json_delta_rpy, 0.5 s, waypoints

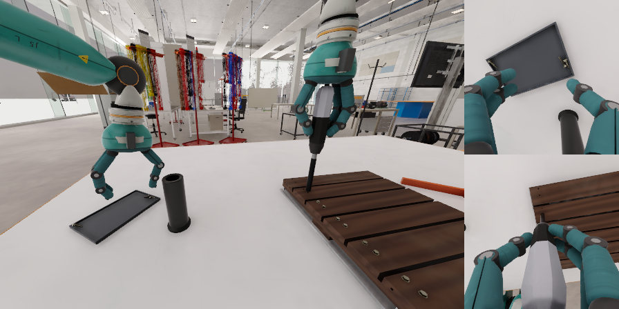R 504 -210 195, 2 -1 -100, 0 -100 1, 21, tips 0 -19 145, 12 17 146, -12 21 146. L 529 203 61, -8 12 -99, 55 -82 -14, 70, tips 0 44 144, 12 -43 145, -12 -43 146. Base. Head -4 20. Camera 196 -7 254, 94 -7 -34, -8 -100 0

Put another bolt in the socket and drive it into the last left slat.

{"right": {"position": {"x": 0.0, "y": -0.9, "z": -4.6}, "rotation": {"roll": 0.0, "pitch": 0.1, "yaw": 0.0}, "grip": 0.03, "thumb": {"thumb_x": 0.0, "thumb_y": 27.5, "thumb_z": -13.3}, "index": {"index_x": 0.0, "index_y": -21.2, "index_z": -8.2}, "middle": {"middle_x": 0.0, "middle_y": -22.0, "middle_z": -8.3}}, "left": {"position": {"x": 0.2, "y": -0.1, "z": 0.7}, "rotation": {"roll": -0.3, "pitch": -0.1, "yaw": -0.5}, "grip": 0.56, "thumb": {"thumb_x": 0.0, "thumb_y": -0.3, "thumb_z": -0.2}, "index": {"index_x": 0.0, "index_y": 0.2, "index_z": 0.2}, "middle": {"middle_x": 0.0, "middle_y": 0.1, "middle_z": 0.1}}, "base": {"forward": -0.7, "left": 0.1, "turn_left": 0.0}, "head": {"pan": 0.1, "tilt": 0.0}}
